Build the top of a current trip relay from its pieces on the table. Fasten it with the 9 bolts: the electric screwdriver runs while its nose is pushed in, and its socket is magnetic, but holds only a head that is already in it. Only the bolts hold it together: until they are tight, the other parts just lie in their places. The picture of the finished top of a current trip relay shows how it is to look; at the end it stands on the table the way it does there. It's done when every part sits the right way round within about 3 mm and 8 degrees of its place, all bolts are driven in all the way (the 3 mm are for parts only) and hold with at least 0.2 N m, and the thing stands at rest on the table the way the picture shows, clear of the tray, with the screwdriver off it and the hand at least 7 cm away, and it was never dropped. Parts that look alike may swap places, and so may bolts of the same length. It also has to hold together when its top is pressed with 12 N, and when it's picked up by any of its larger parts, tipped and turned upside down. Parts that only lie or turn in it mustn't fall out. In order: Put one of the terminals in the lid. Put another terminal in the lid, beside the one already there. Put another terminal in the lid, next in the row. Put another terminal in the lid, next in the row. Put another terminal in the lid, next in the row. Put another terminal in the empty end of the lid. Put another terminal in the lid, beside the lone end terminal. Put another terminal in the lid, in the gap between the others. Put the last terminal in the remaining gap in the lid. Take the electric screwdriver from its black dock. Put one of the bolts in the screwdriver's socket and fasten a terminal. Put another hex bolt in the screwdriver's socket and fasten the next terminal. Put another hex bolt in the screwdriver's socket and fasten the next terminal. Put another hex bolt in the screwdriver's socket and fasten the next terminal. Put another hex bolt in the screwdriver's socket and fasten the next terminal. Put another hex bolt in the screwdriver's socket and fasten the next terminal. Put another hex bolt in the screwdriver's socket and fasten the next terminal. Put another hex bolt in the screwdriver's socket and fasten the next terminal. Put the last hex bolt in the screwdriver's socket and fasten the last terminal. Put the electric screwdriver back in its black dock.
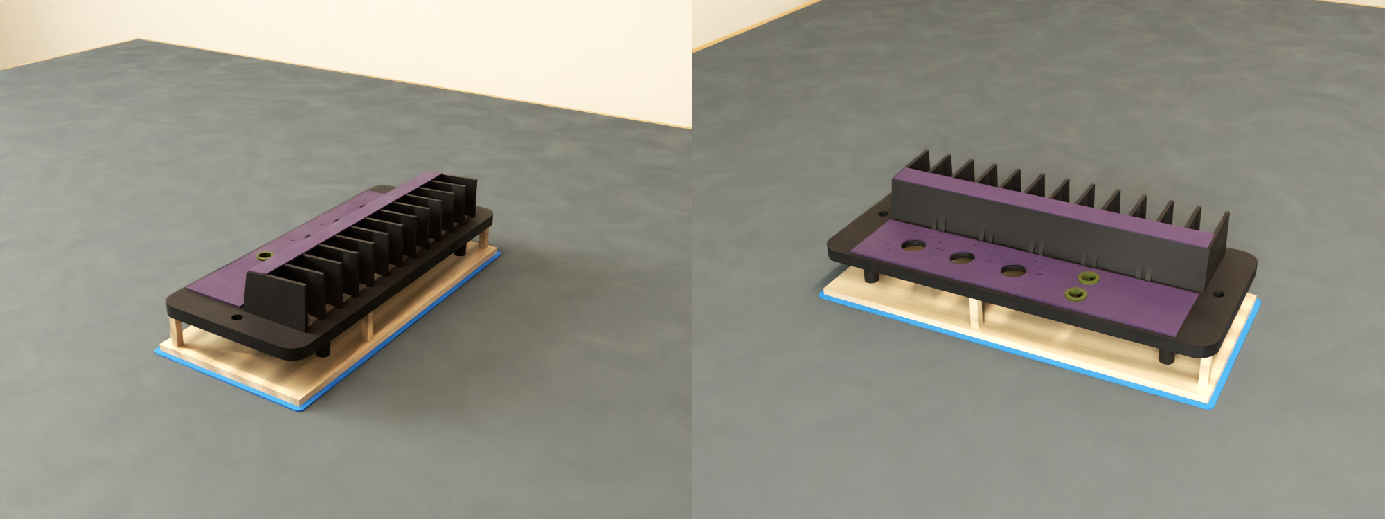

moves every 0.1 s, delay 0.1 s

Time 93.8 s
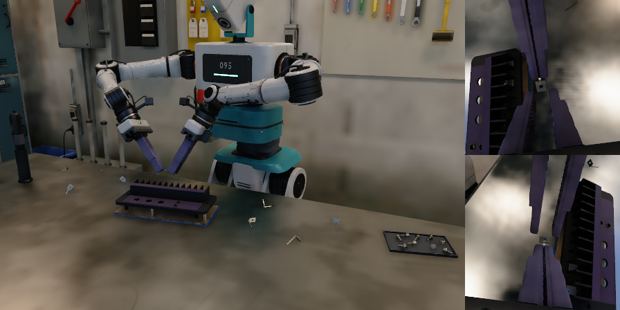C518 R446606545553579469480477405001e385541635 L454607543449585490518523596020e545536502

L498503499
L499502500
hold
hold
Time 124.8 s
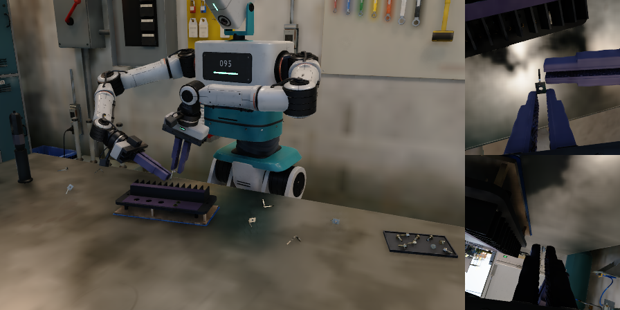C518 R449609542582548468529513595008e386549634 L458607548476594526410468531012e544543503

R468495506492492512500 L504492494498499497500
R465499505489488517500 L510485487496498495500
R463502502486485520500 L515480479494498493500
R462504501485483522500 L520481471492497491500
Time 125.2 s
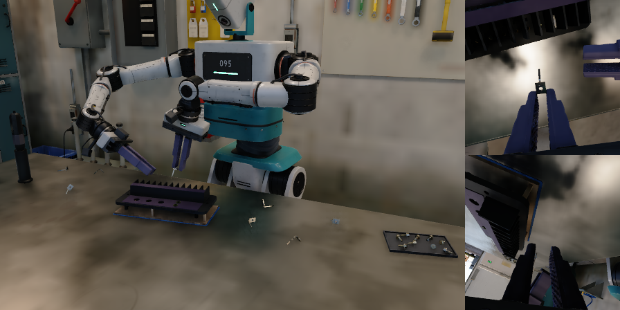C518 R435608545575560472510531594040e385544635 L461602544480596521408475531012e545538503

R462504502486481522500 L523487467490496489500
R462504502488479522500 L522497468490496489500
R463504501489478522500 L520507471491496490500
R463504501490477521500 L515514479493497493500
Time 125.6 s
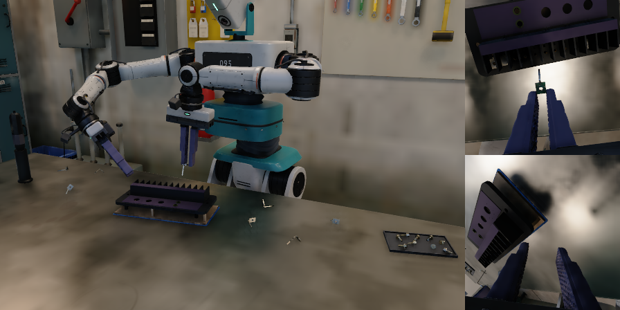C518 R418609546559578478469547583040e385539633 L471598530495600506404493527012e546532502

R462504501491476520500 L510517488495498496500
R461504501492476520500 L505517494
R461504502494475519500 L501515498
R460503502496474519500e503489487 L500512500
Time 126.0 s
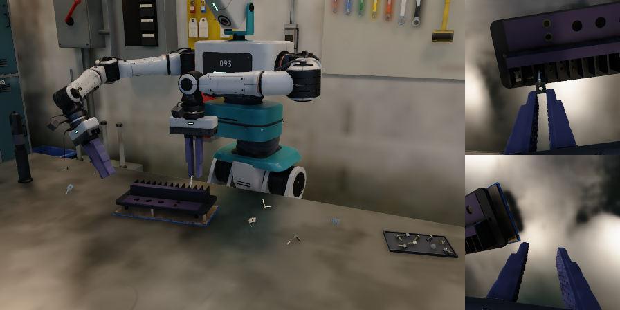C518 R401611546540591485428540557040e386536628 L474605525500600500403500525012e546534502

R459503502497473518500 L500508501
R459502501498472517500
R460503502500472517500
R463503501501475516500
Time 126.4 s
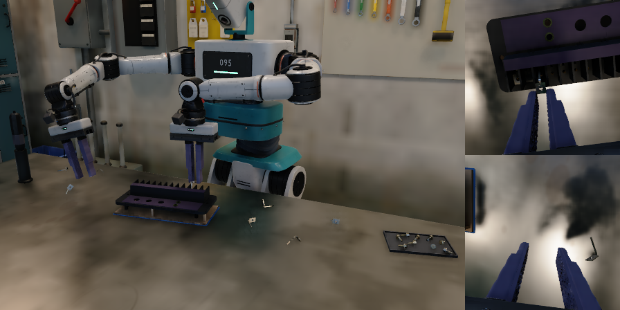C518 R382612547518598494404519519040e388533622 L474608525500600500403500525012e546535502

R469505501502478513500
R478510501502483509500
R487513501501490506500
R494512501500496504500
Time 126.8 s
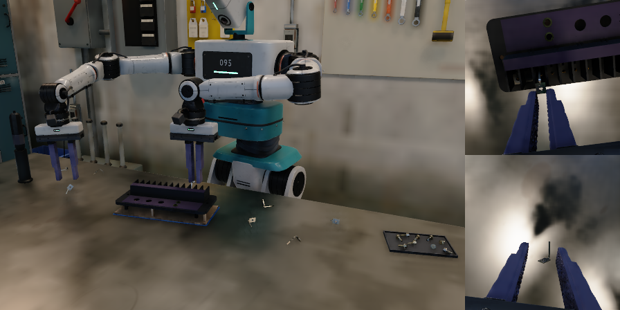C518 R370616548502600500401502489040e389533619 L474608525500600500403500525012e546535502

R499509500500499501500
R500505500
R500502499500500500500
hold
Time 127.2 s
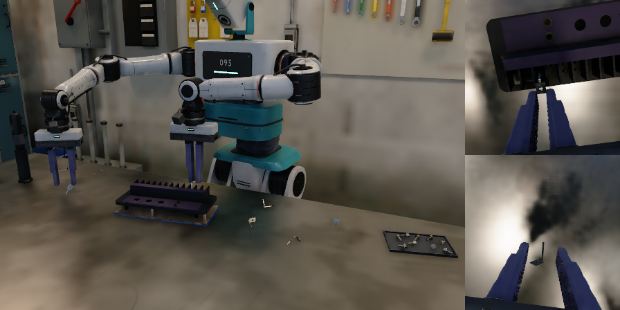C518 R369619548500600500401500487040e389535618 L474608525500600500403500525012e546535502

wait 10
L500501500500499500500
L499502500500498500500
L499503500500498500500
L500503500
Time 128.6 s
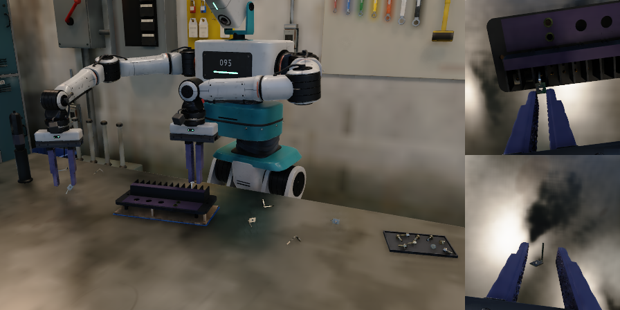C518 R369619548500600500401500487040e389535618 L474608525500600500403500523012e546535502

L500504500
L500504500
L500504500
L500503500
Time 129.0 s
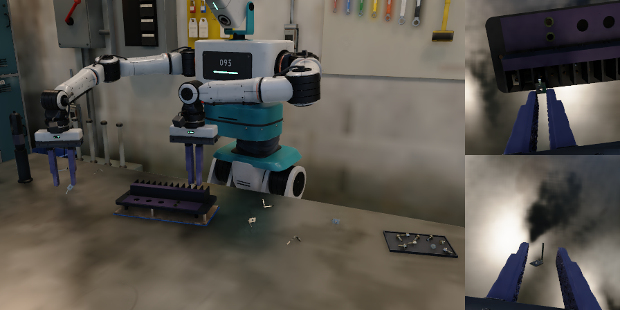C518 R369619548500600500401500487040e389535618 L474610525500600500403500523012e546536502

L500503500500500503500
L499502500501500505500
L500500501501500502500
L500500500500500497500
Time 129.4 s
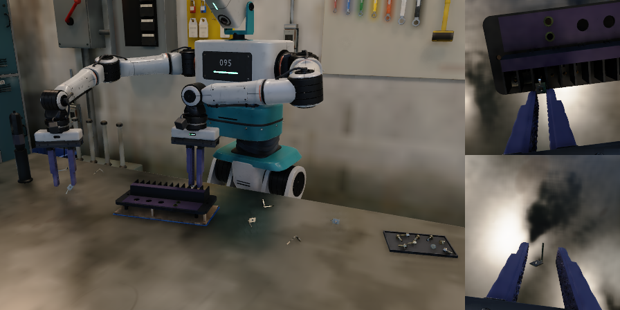C518 R369619548500600500401500487040e389535618 L474611525496600501403496523012e548537502

L500501500498500494500
L501501500498500493500
L500500500499500497500
L500501499500500503500
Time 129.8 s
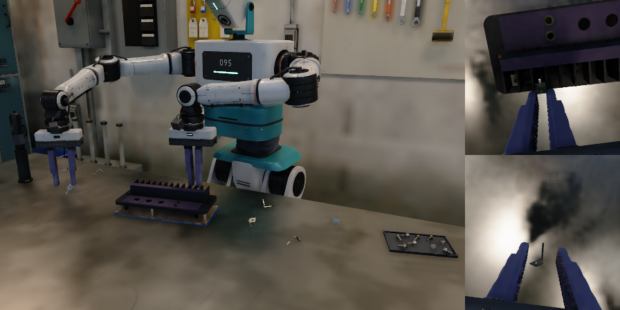C518 R369619548500600500401500487040e389535618 L474611526504600499403504523012e543536503

L500501499502500507500
L499500500502500507500
L499500500501500503500
L499501500499500497500
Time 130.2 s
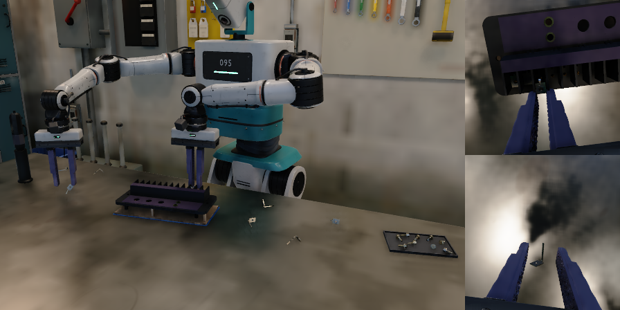C518 R369619548500600500401500487040e389535618 L474612525496600501403495523012e548537502

L500501500498500493500
L500501500498500493500
L500500500500500498500
L500500500501500503500
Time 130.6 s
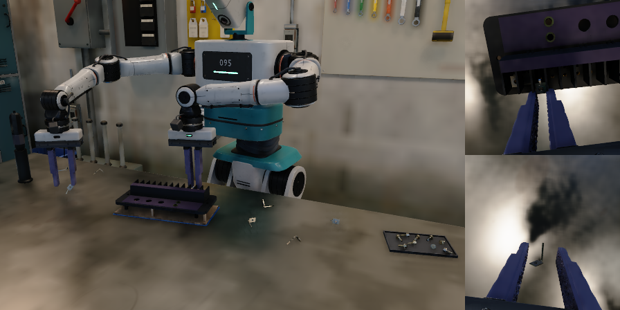C518 R369619548500600500401500487040e389535618 L474612525504600499403504523012e543537503

L500501500502500506500
L500501501502500507500
L500501500501500503500
L500501500499500497500
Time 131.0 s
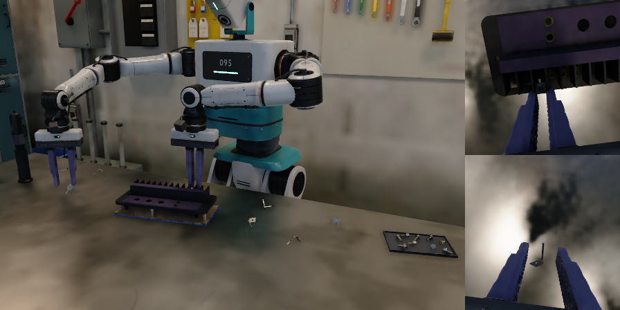C518 R369619548500600500401500487040e389535618 L474612525495600502403495522012e548538502

R500500501 L499502499
L499502499499500498500
L500502499
hold
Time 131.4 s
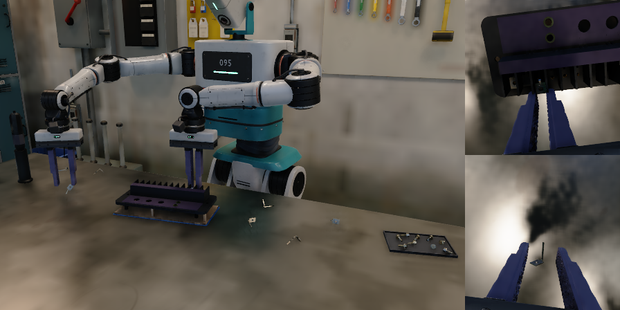C518 R369619548500600500401500487040e389534619 L474613525500600500403500523012e545538503

hold
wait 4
L500501500
hold
L501501500500500500515
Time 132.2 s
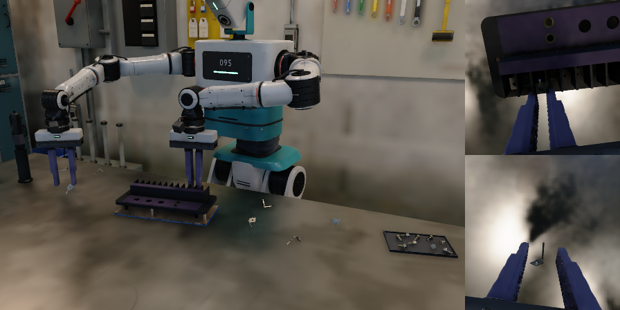C518 R369619548500600500401500487040e389534618 L474613525500600500403500523012e545538503

L501500500500500500507
L500500500
hold
hold
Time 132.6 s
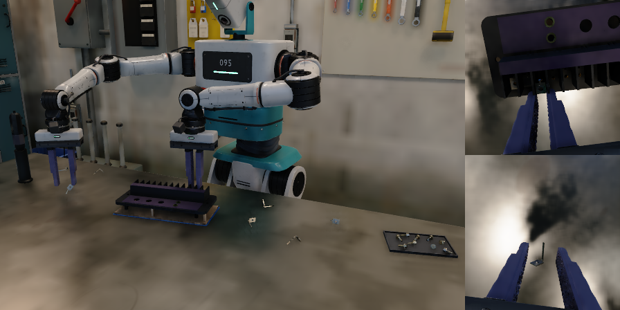C518 R369619548500600500401500487040e389534618 L474614525500600500403500523027e546538503

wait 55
R500500500500500500473
R499501500
R497501501
R495503503
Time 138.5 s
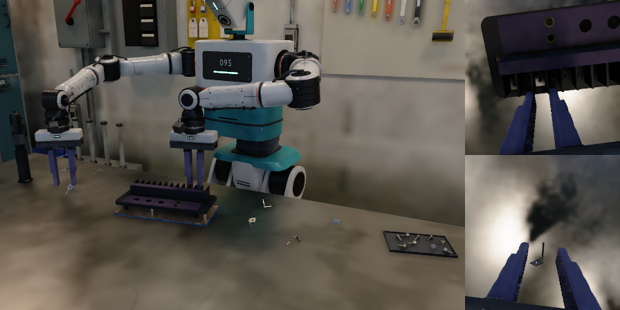C518 R369619548500600500401500487040e389535618 L474614525500600500403500523019e546538503

R492505506
R490505506
R490505506
R495504505
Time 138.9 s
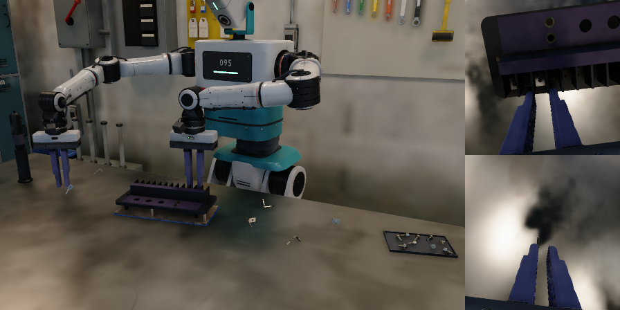C518 R365621550500600500401500487013e389536620 L474614525500600500403500523019e545538503

R500503504
R505502501
R508501498500500500505
R508501495
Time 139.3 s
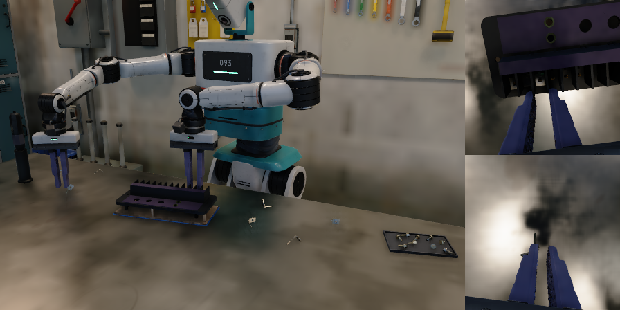C518 R366622551500600500401500487013e388536621 L474614525500600500403500523019e546538503

R508501492
R506502492
R504505495500500500497
R502507497
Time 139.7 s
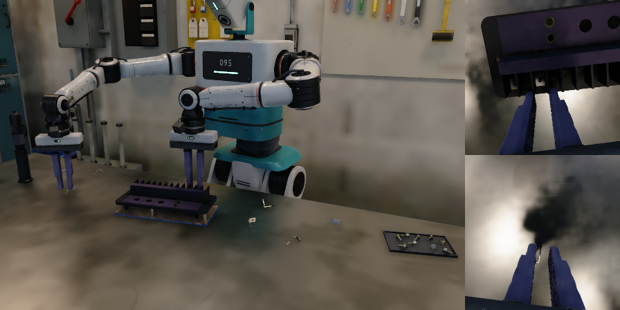C518 R369623548500600500401500487018e389537618 L474614525500600500403500523019e546538503

R500507499
R500506500500500500507
R500505500
R500503500
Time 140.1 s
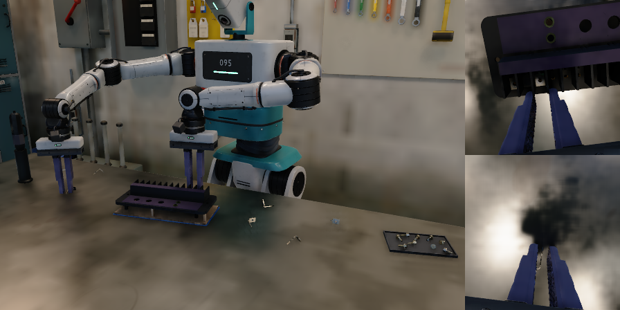C518 R369626548500600500401500487015e390538617 L474614525500600500403500523019e545538503

hold
R500501500500500500485
hold
hold
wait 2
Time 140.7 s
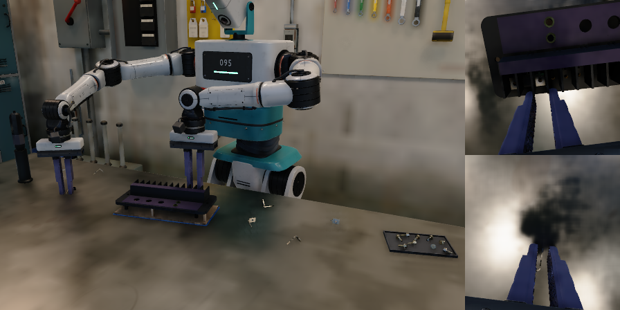C518 R369626548500600500401500487001e390538617 L474614525500600500403500523019e545538503

hold
hold
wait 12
R500500500 L500499500
R500497500 L501495501
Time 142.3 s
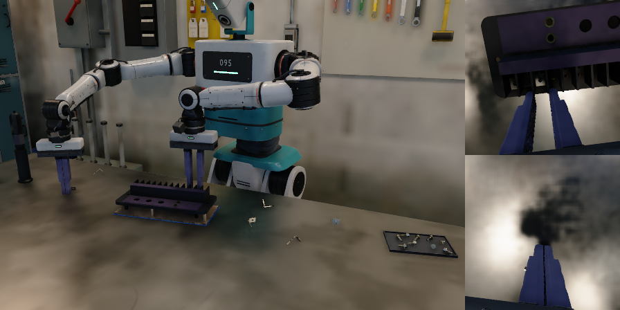C518 R369626548500600500401500487000e390538617 L474613525500600500403500523019e546538503

R501492501500501500500 L501489503500501500500
R504487500501503499500 L500483506500502500500
R509486501502508497500 L497481508499505501509
R517488502505515495500 L493485509497512503500e495488500
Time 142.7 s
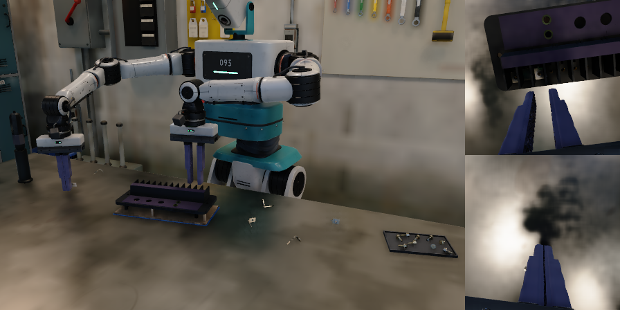C518 R371622548502600501400502493000e390536618 L474607527499600499404499527019e545535502

R524492504508521494500e504495490 L488490511495519505500
R530495504510526494500 L484495512494525506500
R534497504511528493500 L481499512492530506500
R535499504512528493500 L479501512490531506500
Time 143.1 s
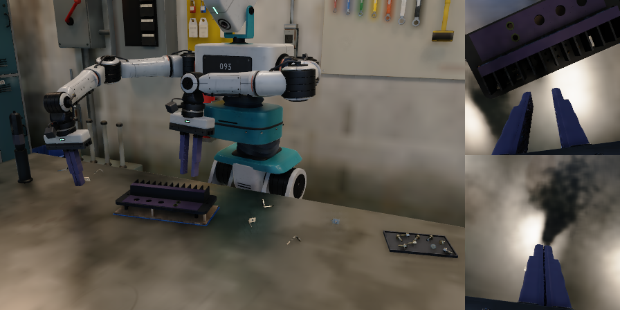C518 R384619550515598512406510531000e392535613 L467604532489599492420496560028e541533503

R534499505514528494500 L479501513489531506500e487494503
R534498505515528496500e509504486 L479500512488530505500
R534497506516527497500 L479501512488530505500
R532499507517527497500 L479502513487530504500
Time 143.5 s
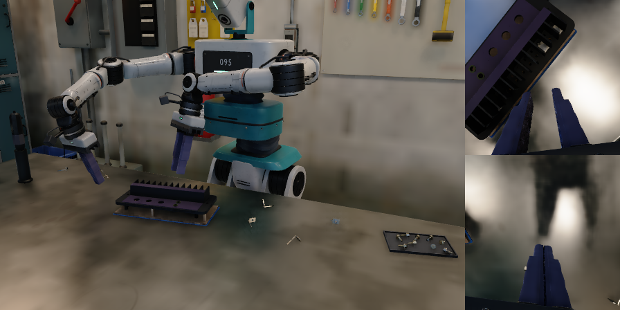C518 R400618552529592524429504570000e395537607 L457605538475595483457505590028e534530505

R531498505517526498500 L479501512485529503500
R531499504517523499500 L480500512484528502500
R527499504515519499500 L480499513483528502500
R518499502510513499500 L479499513482528501500
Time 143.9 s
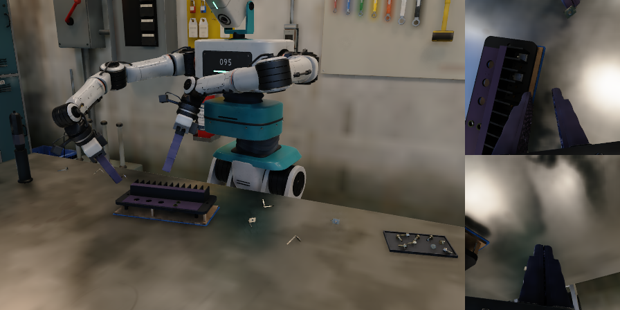C518 R413618554542584534457485589000e399540602 L448605543462589474500528596028e525528509

R509500501506507500500 L479499512481527500500
R504500501503503500500 L479499512481526500500
L480499512480525499500e476488517
L480499513479524499500
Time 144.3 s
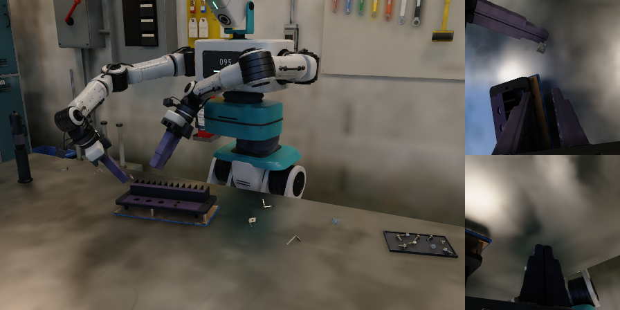C518 R415618554544582536464480591000e400541601 L439604549450580466536555575028e515524516

L481501512479523498500
L481504508482519498500
L481506504486514499500
L484510499492508499500
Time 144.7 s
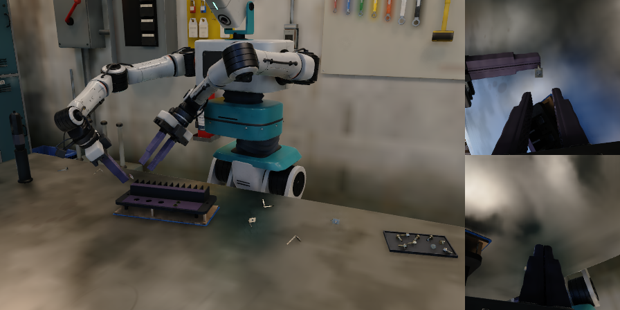C518 R415618555544582536464480591000e400541601 L430606553441571460556571543028e505521524

L488512496496504500500
L492509496
L495505497500500500500
L498503499
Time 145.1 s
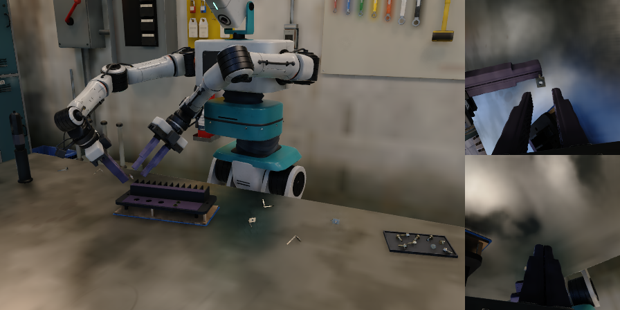C518 R415618554544582536464480591000e400541601 L426610551440569460558572539028e503524526

hold
hold
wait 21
L500500500500500500491
L499501499
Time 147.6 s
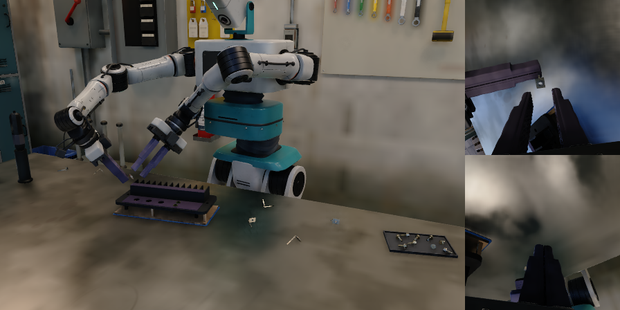C518 R415618555544582536464480591000e400541601 L426610551440570460558572539028e503524525

L498502498
L496505497
L494508495
L493508495500499499500
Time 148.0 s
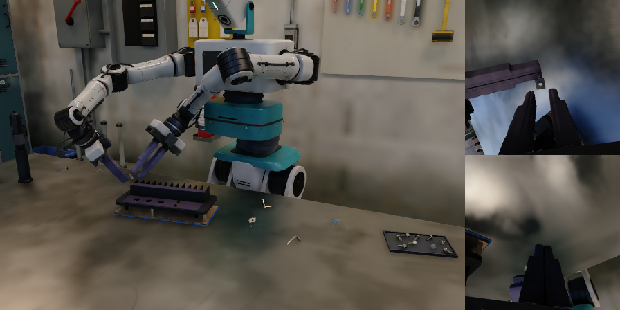C518 R415618555544582536464480591000e400541601 L424612549441570460558572539019e503526526

L494507496
L496505497
L498503498
hold
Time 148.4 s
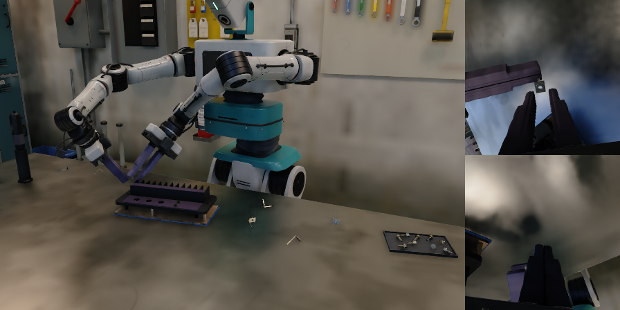C518 R415618554544582536464480591000e400541601 L422615548442570459558571540019e502527526

L499500500
Le499497501
hold
hold
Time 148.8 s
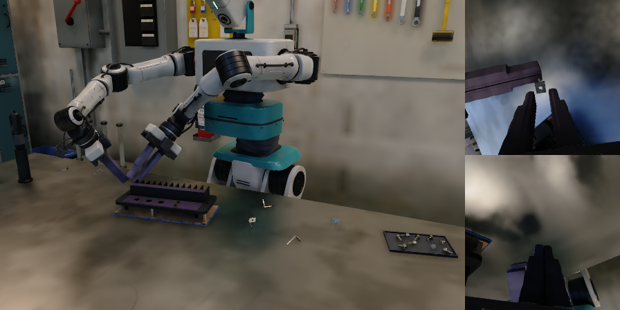C518 R415617554544582536464480591000e400541601 L422614548441570459558571539019e502527527

hold
L500500500
L500500500500500500481
hold
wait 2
